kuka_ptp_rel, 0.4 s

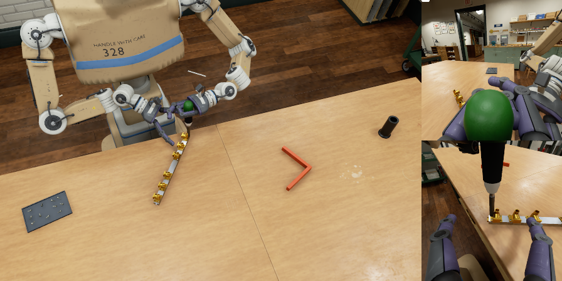R joints 36 17 -94 117 31 -54 116, 329 79 51, 59 66 -47, 75 -66 0, 126, tips 0 -75 146, 0 74 146. L joints 21 36 -30 110 -41 19 132, 368 42 173, 17 -98 2, -98 -17 2, 0, tips 0 1 140, 0 19 73. Torso joints 426. Base. Camera 1150 -151 1131, -54 24 -81, 40 92 1

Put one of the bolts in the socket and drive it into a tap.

R: PTP_REL {A1 -0.15, A2 0.28, A3 -0.17, A4 2.00, A5 1.65, A6 -1.34, A7 -1.90}
L: PTP_REL {A1 -1.70, A2 -0.07, A3 0.76, A4 1.65, A5 1.59, A6 -2.08, A7 -0.01}
L: SET_index({index_x 0.0, index_y 0.9, index_z -1.9})
